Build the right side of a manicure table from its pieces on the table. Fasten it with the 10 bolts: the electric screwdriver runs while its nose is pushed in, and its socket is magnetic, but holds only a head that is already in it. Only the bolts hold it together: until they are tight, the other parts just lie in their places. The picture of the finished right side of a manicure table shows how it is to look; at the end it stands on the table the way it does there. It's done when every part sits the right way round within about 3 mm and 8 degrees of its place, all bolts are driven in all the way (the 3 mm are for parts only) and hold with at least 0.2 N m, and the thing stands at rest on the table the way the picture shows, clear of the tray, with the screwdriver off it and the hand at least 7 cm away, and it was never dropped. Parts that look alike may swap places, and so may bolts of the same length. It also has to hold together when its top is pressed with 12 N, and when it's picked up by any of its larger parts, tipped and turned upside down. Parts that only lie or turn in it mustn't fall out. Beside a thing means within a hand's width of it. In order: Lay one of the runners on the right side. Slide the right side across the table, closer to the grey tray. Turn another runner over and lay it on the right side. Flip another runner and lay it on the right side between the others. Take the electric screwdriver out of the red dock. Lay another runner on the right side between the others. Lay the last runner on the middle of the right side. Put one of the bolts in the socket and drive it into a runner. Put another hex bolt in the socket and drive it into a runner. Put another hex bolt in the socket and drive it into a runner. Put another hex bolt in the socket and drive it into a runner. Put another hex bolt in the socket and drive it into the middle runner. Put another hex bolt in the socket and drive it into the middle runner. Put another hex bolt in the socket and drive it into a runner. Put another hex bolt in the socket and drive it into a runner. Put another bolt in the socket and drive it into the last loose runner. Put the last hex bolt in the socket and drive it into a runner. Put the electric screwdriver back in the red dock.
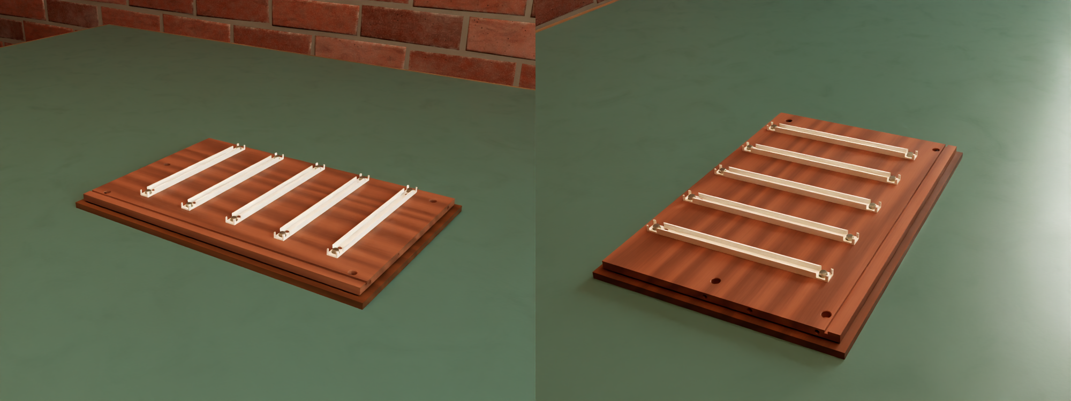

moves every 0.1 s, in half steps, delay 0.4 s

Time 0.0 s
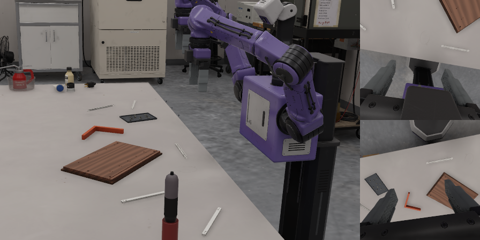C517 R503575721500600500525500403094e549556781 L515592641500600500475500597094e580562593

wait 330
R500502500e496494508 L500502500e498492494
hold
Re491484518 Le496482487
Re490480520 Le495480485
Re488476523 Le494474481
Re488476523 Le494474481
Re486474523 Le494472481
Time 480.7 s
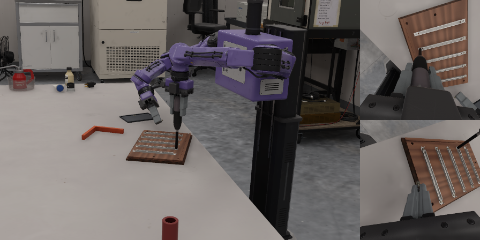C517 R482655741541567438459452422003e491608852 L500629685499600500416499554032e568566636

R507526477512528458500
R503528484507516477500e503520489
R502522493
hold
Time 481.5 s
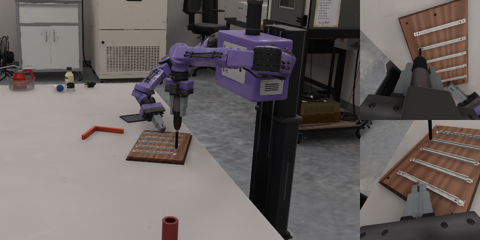C517 R486660732545554429416500446003e490613848 L500629685499600500415499553032e568566636

hold
hold
hold
hold
hold
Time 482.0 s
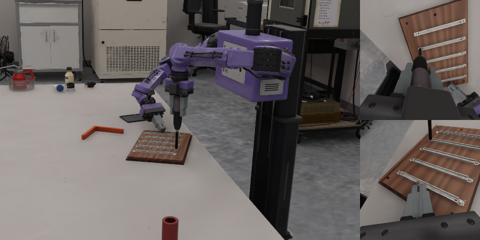C517 R486660732545553429416500446003e490613848 L500629685499600500416499554032e568566636

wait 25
L499504498501498497500
L499498498501494497500
L499494498
L499490498499494498500
L499486498
L500476500
L497464509
R500498500 L491458524
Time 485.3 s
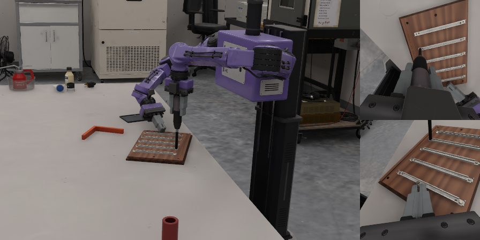C517 R486660732545553429416500446003e490613848 L500628684499600500415499552032e568566636

R497488503497500499500 L479454546500502500500
R490472509495500497500 L469452568
R476454522487500492500 L461450590501502502500
R463442535477500488500 L456448606501502502500
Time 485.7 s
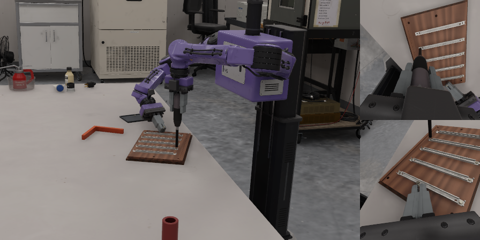C517 R486660732545553429416500446002e490613848 L500624685500600500414500551032e567564637

R451436545471500482500 L449446612
R448436548467500481500e517504522 L447446617
R454448540472500484500 L447446617501502502500
R465462530479500488500 L449446619
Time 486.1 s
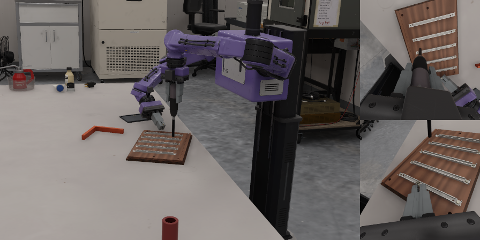C517 R484655734547549427416500446003e491611850 L494616696500600500414500551032e557559644

R480478517487500493500 L450446616501504502500
L452448614
R499498503497500499500 L457454604
L461460590
